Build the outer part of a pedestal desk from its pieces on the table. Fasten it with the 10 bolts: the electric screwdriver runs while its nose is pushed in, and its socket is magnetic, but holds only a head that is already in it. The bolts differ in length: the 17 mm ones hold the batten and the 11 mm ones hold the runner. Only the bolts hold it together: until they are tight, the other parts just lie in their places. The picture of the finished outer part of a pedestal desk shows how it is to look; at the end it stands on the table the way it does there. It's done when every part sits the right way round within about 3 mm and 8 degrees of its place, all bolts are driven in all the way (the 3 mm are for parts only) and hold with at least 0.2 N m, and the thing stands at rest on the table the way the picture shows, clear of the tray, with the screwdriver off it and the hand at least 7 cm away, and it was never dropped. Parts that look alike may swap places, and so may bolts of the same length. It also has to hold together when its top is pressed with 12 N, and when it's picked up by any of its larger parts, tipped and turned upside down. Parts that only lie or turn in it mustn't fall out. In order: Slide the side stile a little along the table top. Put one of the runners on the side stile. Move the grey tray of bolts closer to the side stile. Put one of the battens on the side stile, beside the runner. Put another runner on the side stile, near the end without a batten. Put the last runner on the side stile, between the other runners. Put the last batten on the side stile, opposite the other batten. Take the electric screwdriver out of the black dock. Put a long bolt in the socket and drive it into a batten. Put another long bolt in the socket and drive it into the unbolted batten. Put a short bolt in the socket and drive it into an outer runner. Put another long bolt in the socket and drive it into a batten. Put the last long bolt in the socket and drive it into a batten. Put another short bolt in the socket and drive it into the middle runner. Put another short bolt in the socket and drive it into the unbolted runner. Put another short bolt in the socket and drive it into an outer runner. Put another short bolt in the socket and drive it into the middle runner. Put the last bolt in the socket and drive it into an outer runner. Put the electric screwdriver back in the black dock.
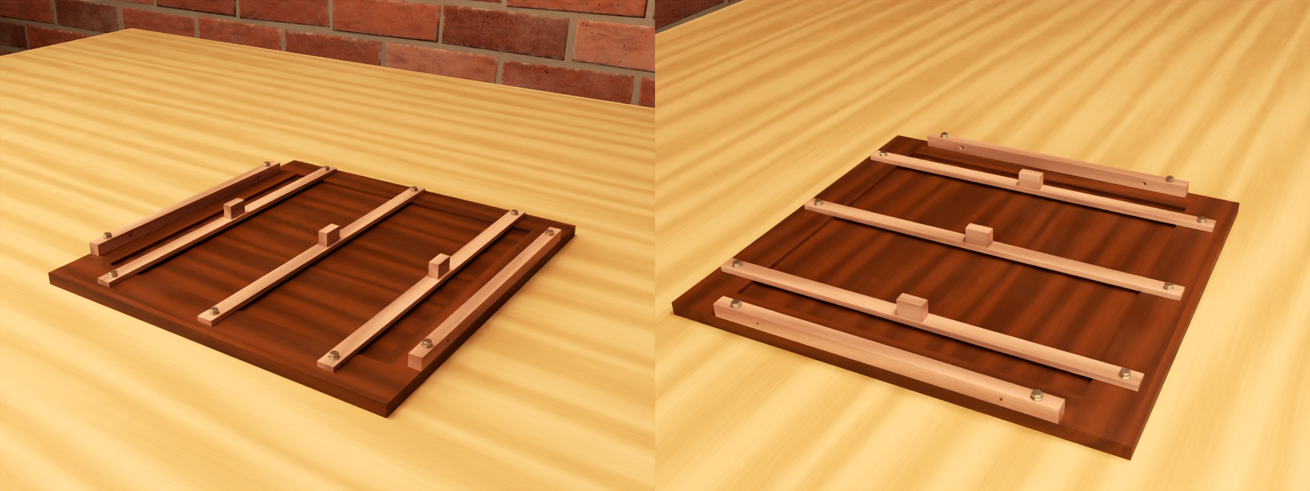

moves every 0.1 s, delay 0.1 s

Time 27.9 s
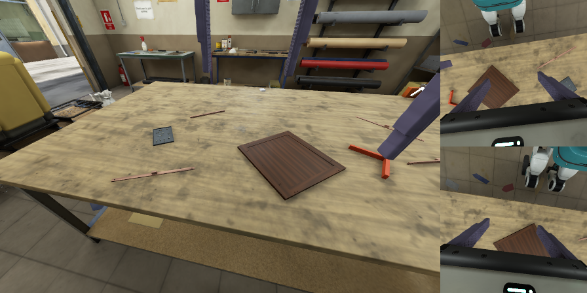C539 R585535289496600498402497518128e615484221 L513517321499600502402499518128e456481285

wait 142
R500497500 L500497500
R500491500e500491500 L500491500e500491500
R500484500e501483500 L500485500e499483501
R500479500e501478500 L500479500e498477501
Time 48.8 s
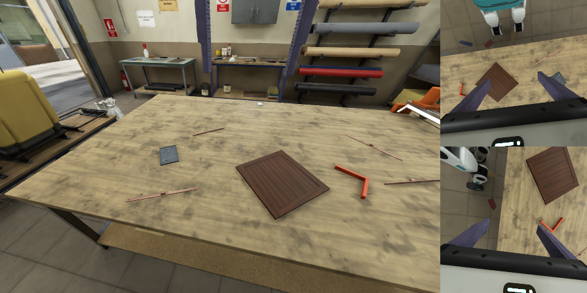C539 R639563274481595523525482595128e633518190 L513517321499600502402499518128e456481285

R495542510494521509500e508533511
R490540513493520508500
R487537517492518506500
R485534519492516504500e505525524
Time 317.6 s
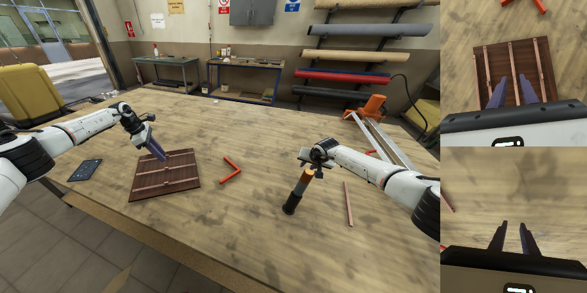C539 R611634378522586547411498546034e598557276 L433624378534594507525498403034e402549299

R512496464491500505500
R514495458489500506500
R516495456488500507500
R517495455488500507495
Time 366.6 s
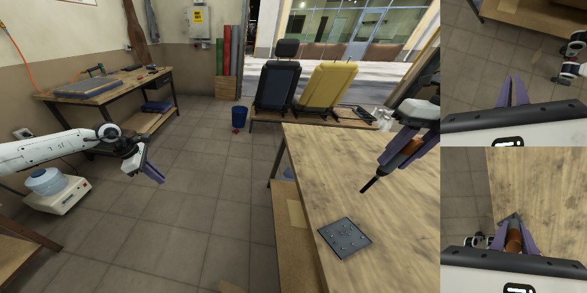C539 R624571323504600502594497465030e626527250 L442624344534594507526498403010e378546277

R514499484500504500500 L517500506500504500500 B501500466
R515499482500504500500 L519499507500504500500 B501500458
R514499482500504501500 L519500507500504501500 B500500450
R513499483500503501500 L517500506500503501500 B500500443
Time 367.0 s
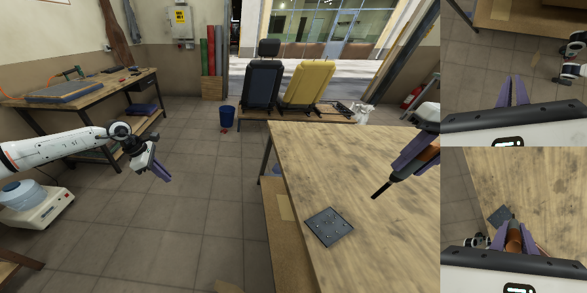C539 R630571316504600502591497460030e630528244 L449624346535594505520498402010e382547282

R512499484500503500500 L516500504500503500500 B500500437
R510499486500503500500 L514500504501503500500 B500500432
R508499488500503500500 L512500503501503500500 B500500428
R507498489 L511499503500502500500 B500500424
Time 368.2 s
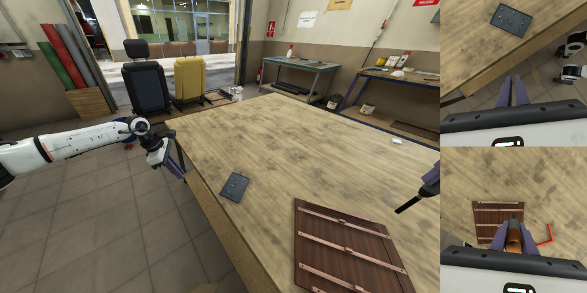C539 R638571305503600501588498452030e634530230 L460624350534594502513498401010e392549293

R492499511500498500500 L489500496500498500500 B500500445
R490499512500497500500 L487500496500497499500 B500500452
R489499514500497500500 L485500496500497499500 B500500460
R488498515500497500500 L484500495500497500500 B500500469
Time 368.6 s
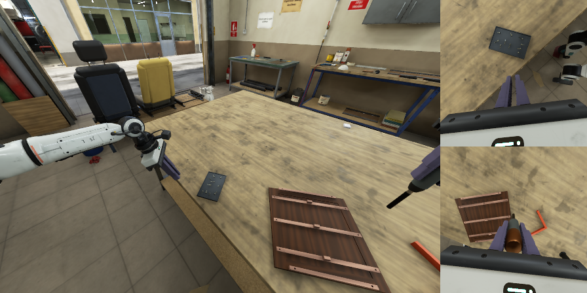C539 R635571309504600501589497455030e633529236 L456624349534594503515498401010e388548289

R487499517500496500500 L483500495500496500500 B500500478
R485499518501496499500 L481500494500496500500 B500500487
R484499518501496499500 L480500493500496500500
R486499516500497500500 L482500493500497500500
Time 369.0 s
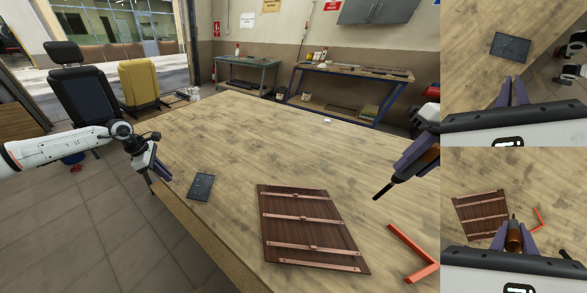C539 R628571317504600502592497461030e629528245 L448624346534594506522498402010e381547281

R490499512500498500500 L487500495500498500500
R494499506500498500500 L494500497500498500500
R498499502 L498500498
hold
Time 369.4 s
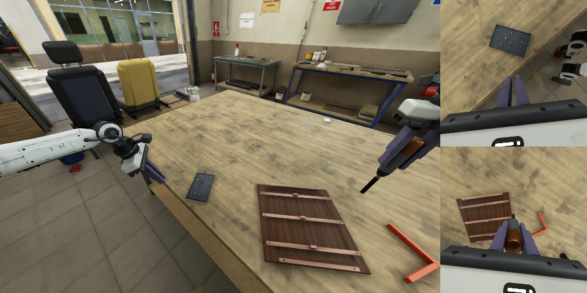C539 R624571323504600502593497464030e626528250 L442624344534594507526498403010e378546277

hold
hold
hold
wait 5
R493499501500499500500 L505502501500502502500
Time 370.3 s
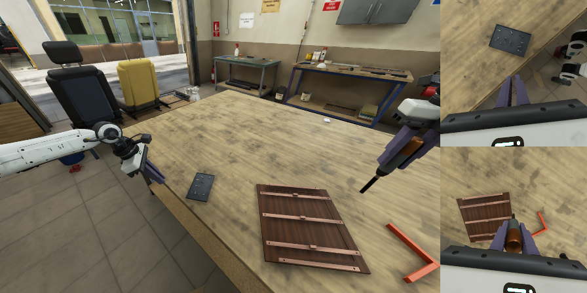C539 R624571323504600502594497465030e626528250 L442624344533594507526498403010e378546277

R482500503500498500500 L514505504501507505500
R469502506500496500500 L523509508502512509500
R458503508500494500500 L531513511502516513500
R452503509500493500500 L536514513501519514500
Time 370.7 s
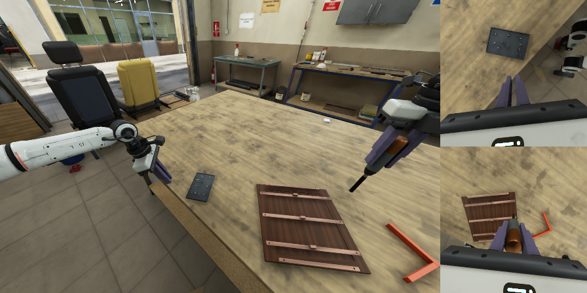C539 R614572325504600502595497469030e625528252 L449627346525597505513502401010e383548283

R450504509500493501500 L538514512500520514500
R450503509500493501500 L537515511499519514500
R451501509500493500500 L536516512499518513500
R452501509500493500500 L527517509499514509500
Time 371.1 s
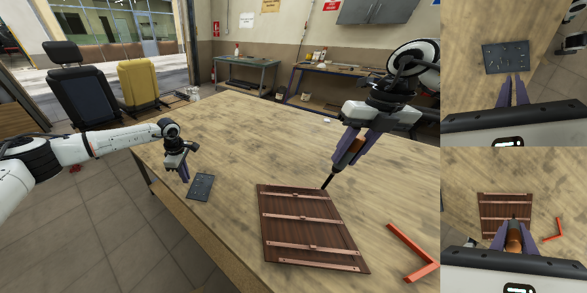C539 R591574329504600503598497479030e619528260 L465633352504600499482500402010e405551300

R451502509500493501500 L513517504500506504500
R450502508500494501500 L503513501
R450503508500494500500
R452504508500493500500
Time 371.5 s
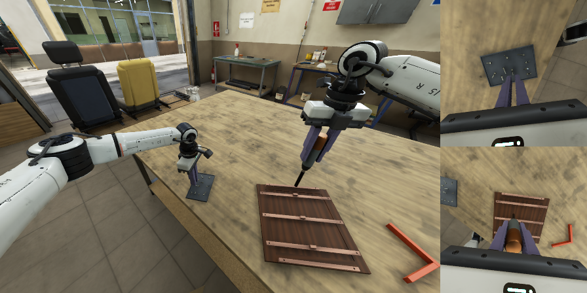C539 R569575333503600502599497490030e610528269 L470640354498600498474498404010e418554306

R453504508501493500500
R453504509501493500500
R453504509500493500500
R457503508500494501500 L500500500
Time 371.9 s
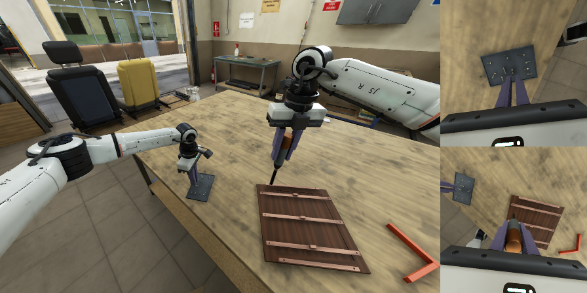C539 R548577336503600503600497500030e596528278 L470640354498600499474498404010e418554306

R465502506501495501500
R477500504
R490499501500499500500
R499499500
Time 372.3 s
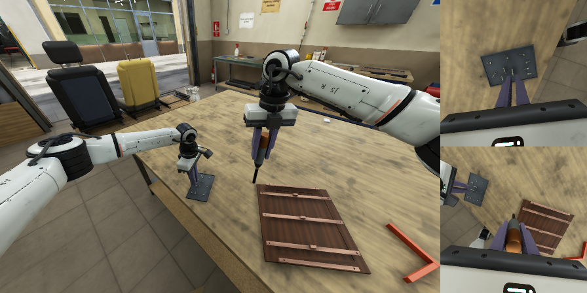C539 R535578339503600503600497506030e584528283 L470640354498600499474498404010e418554306

hold
hold
hold
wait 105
L501503500
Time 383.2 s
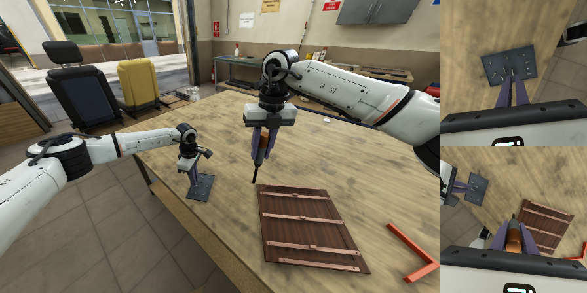C539 R535578339503600503600497507030e584528284 L470640354498600499474498404010e418554305

L502508499
L503511499
L503510500500499500500
L501508500
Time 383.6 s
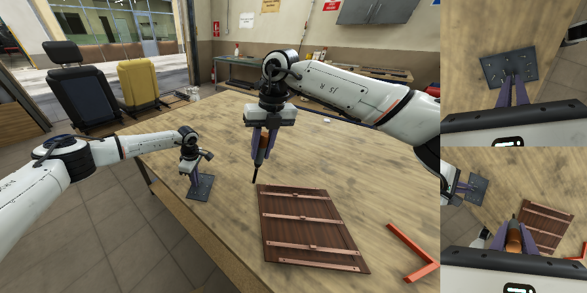C539 R535578339503600503600497507030e584528284 L471643354498600499474498404010e419555306

L500505500
L500503500
hold
hold
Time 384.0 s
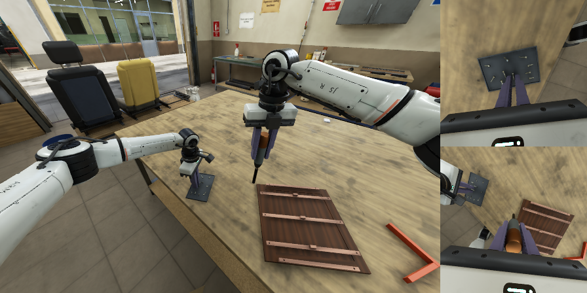C539 R535578339503600503600497507030e584528284 L471645354498600498475498403010e420556306

L500500500500500500497
L500500500500500500504
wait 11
L501500499
L502500499
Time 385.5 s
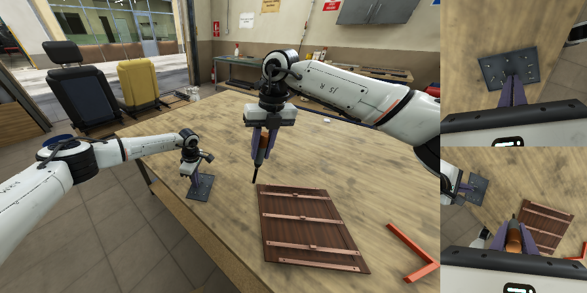C539 R535578339503600503600497507030e584528284 L471645354498600498475498403004e420556306

L503500499
L503500499
L503501499
hold
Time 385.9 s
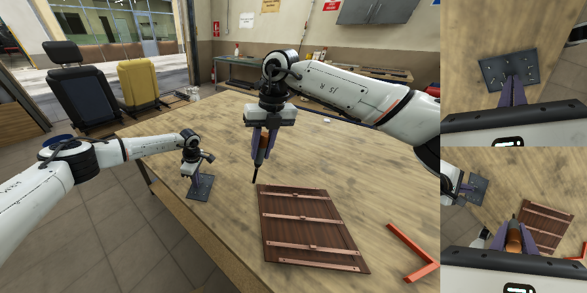C539 R535578339503600503600497507030e584528284 L472645354498600498475498403004e420556306

L501501499500500500495
hold
hold
hold
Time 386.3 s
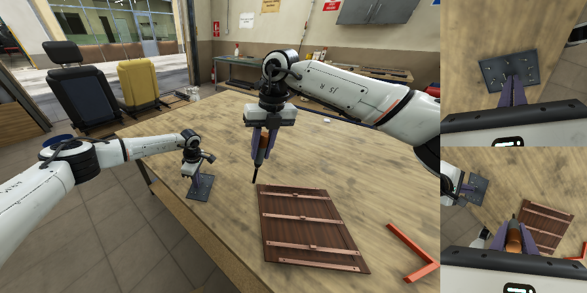C539 R535578339503600503600497507030e584528284 L473645354498600499475498403004e421556306

hold
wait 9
L501499499
L503492499
L509487498500500496500
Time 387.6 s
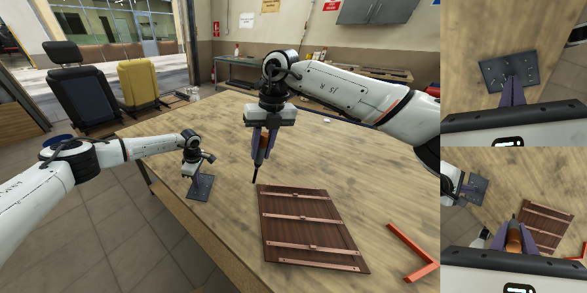C539 R535578339503600503600497507030e584528284 L473645353498600498475498403002e421556306

L518486495501498489500
L525489493501496481500
L530492492500495475500
L535493491499494471500
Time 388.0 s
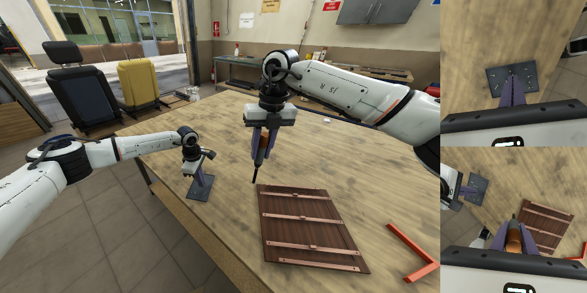C539 R535578339502600503600497507030e584528284 L481640351514599500477503403002e415556304

L538492490499494470500
L540491490498494470500
L540491490498495469500e488523483
L539491490498496469500
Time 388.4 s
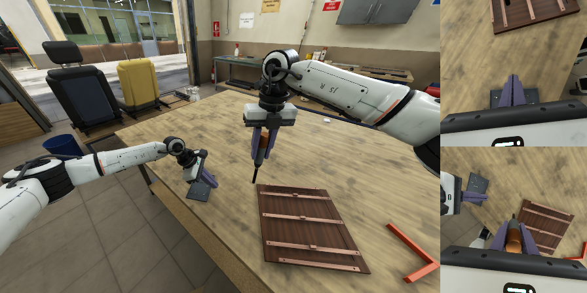C539 R535578339502600503600497507030e584528284 L499637347555584501489509401002e406565297

L538490490497496470500
L537490489496496470500
L536489489496496470500
L534488489496497471500
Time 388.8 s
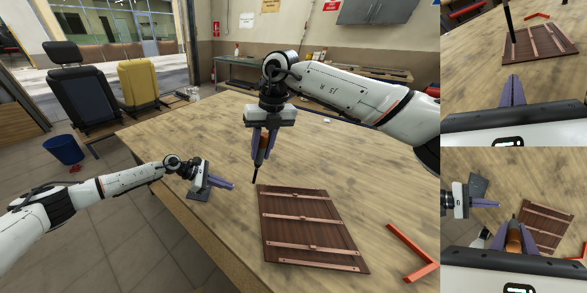C539 R535579339502600503600497507030e584528284 L518633342586551502499507400002e406579288

L533488489496498471500
L528489491496498476500
L519493495498499488500
L513495498
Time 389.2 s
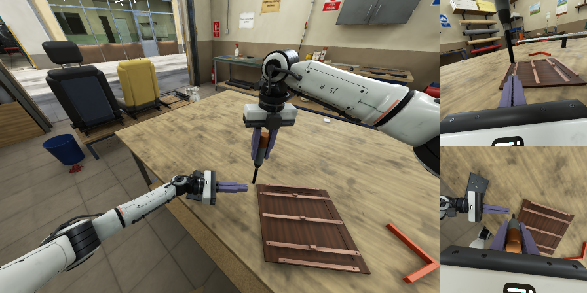C539 R535579339503600503600497507030e584528284 L533627338599511504504499400002e419597278

L509497500
L506499500
L502500500
hold
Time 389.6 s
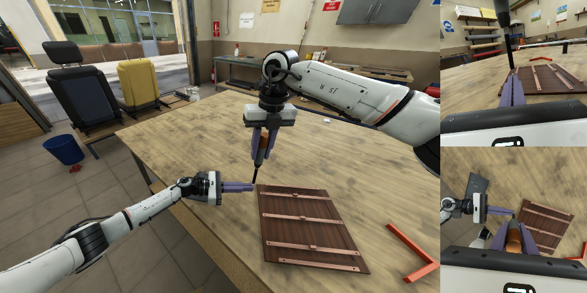C539 R535579339503600503600497507030e584528284 L537625338600509504504499400002e422598278

hold
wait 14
L501498499
L500496499
L500495499
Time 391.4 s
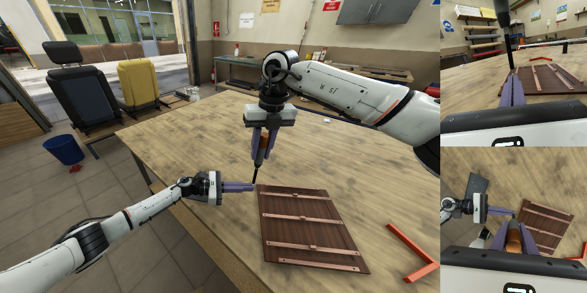C539 R535579339503600503600497507030e584528284 L538625337600509504504499400002e422598278

L500494499
L500494499
L500495500
L500496500
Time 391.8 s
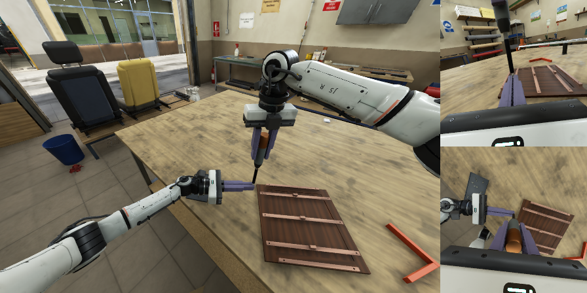C539 R535579339503600503600497507030e584528284 L538623337599509504504499400002e420597279

L500496500
L500496500
L500496500
L500495500500500499500
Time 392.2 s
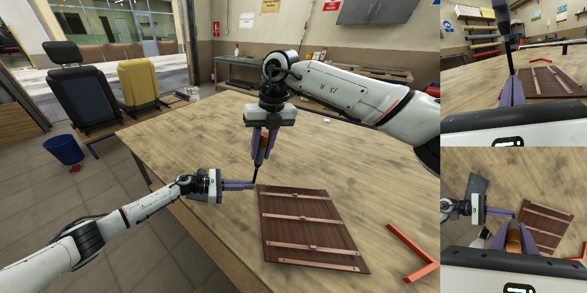C539 R535578339502600503600497507030e584528284 L538621337599510504504499400002e419597279

L500495500
L501495500
L501495500
hold
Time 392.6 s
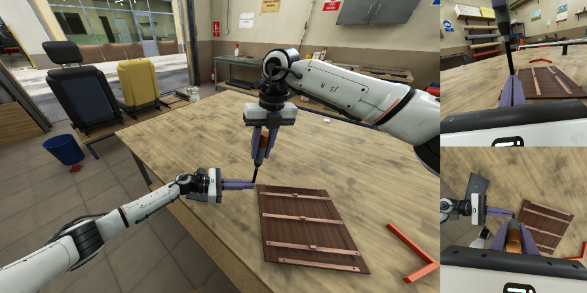C539 R535578339502600503600497507030e584528284 L537621337599510504504499400002e419596279

L501496500
L500495500501500497500
L500495500501500496500
L501496500500500495500
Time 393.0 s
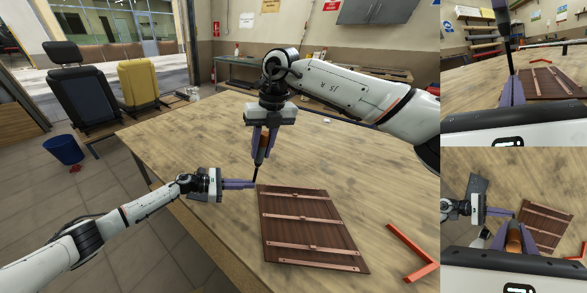C539 R535578339503600503600497507030e584528284 L538620337600509504504500400002e419597279

L501497500500500495500
R500504500500500500500 L501500499
L500503499
L500503500
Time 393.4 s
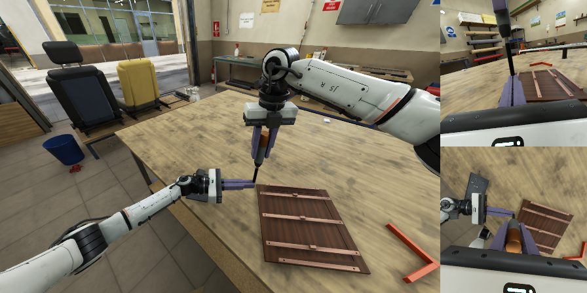C539 R535578339503600503600497507030e584528284 L538619337600504504504500400002e421598278

R500502500 L500502500
hold
hold
hold
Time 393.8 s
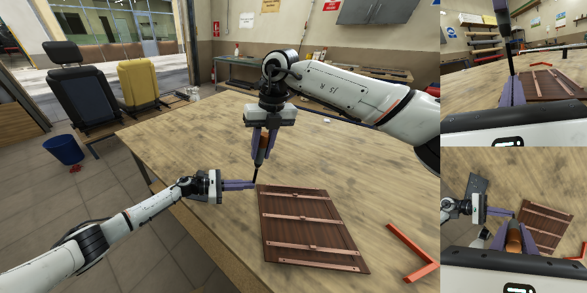C539 R535578339503600503600497507030e584528284 L538620337600504504504499400002e422599277

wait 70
L500500500500500500514
L500500500500500500508
hold
hold
hold
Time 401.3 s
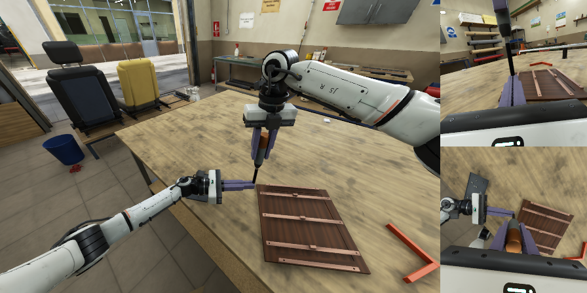C539 R535579339503600504600497507030e584528284 L538621337600504504504499400010e422599277

hold
L498501499
L492502499
L486503500
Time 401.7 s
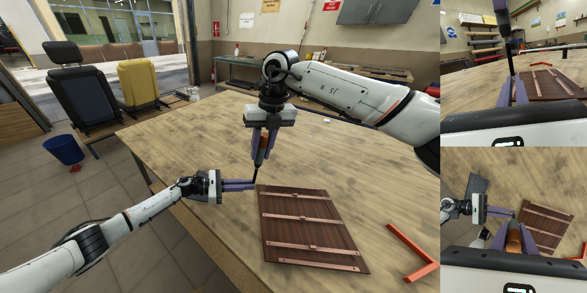C539 R535579339503600504600497507030e584528283 L538621337600504504504499400009e422599277

L483503499
R502500501 L484503498501500501500
R510503506 L487503500506500505500
R520508511 L490504502511501510500
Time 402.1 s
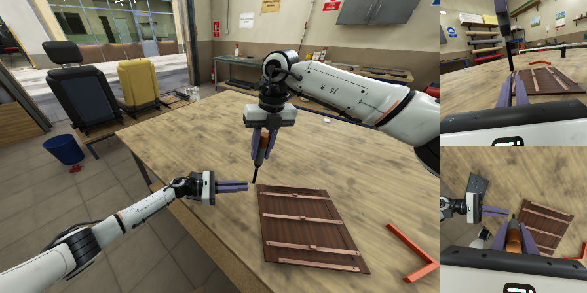C539 R535579339503600504600497507030e584528283 L531622337600504504504500400009e417598275

R529513517 L489506504516503515500
R535516520 L486507504520504519500
R538518521 L484507504521506520500
R536518520 L484507504520507520500
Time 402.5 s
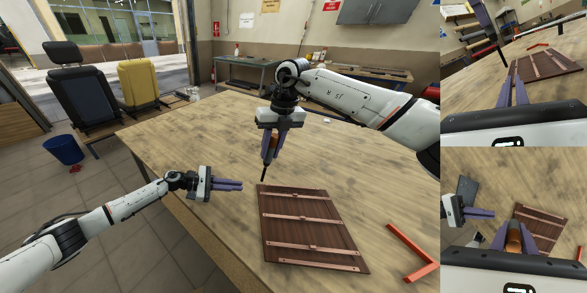C539 R547584346502600503600497507030e587531283 L525625339597525504498524403009e409592279

R526516515 L483507505520509520500
R515513509 L482507504519510520500
R506510505 L482506503518512521500
R501508502 L482505503517513521500
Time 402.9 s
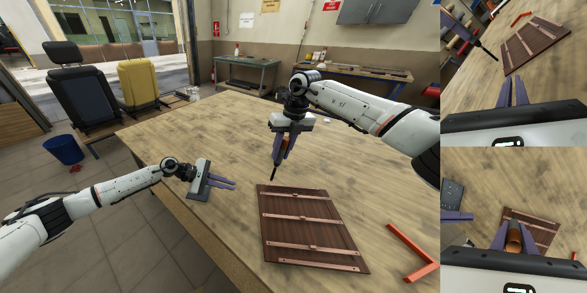C539 R559592353502600503600497507030e587535283 L517629341585552504475548416009e403580286

R500506500 L482506504516515520500
R499504499 L482506504515516520500
L482505503514517520500
L481504503513518520500
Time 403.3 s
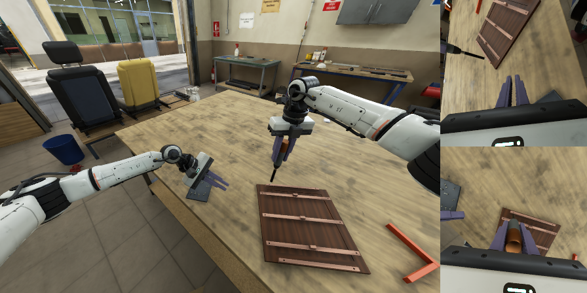C539 R559595353503600504600497507030e587536283 L508631344566575504442554439009e404571293

L481504504511519520500
L482504504510520520500
L482504503509520520500
L481504503507521520500
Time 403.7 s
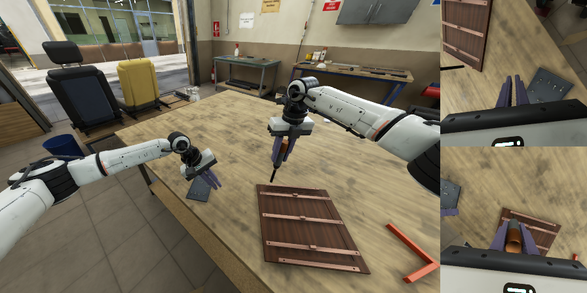C539 R559596353503600504600497507030e587536283 L499633346541591503414540470009e409564299

R500499500 L481503504505522520500
L481503504504522519500
L481504504502521518500
L484507503501518516500
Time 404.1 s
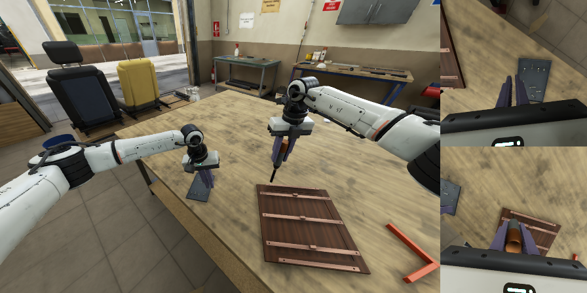C539 R559596353503600504600497507030e587536283 L490634348513599503401513504009e417558304

L490512502500510509500
L495514500
L498509499
L500503500
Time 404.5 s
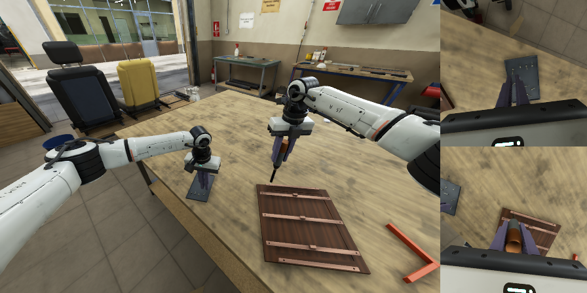C539 R559596353503600504600497507030e587536283 L485639349499600501402498521009e423558306

hold
hold
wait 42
R500499501
R500500502
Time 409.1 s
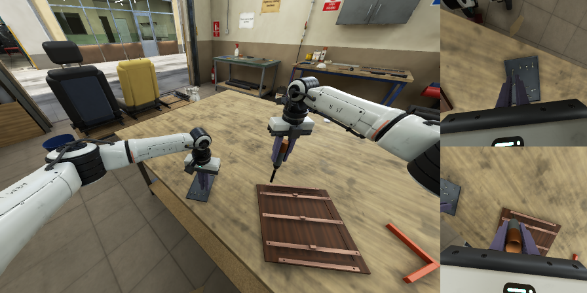C539 R559596353503600504600497507030e587536283 L485640349499600502402499521009e423558306

R499501502
R499502501
R500502501
R501502500
